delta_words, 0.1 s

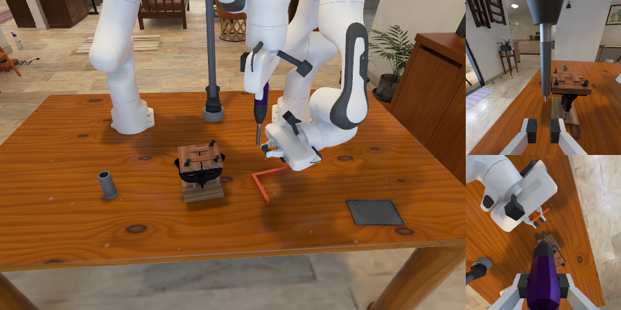R 75 296 623, 1 100 0, -33 0 -94, 32. L 106 489 629, -94 9 -32, -32 2 95, 15. Camera 669, 1 63 78, 100 -1 0

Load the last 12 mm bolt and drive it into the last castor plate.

R left 25 up 16 away 9 tipaway 0 close 9 L right 16 down 6 away 3 tipnear 4 cw 1 tipright 4 close 5
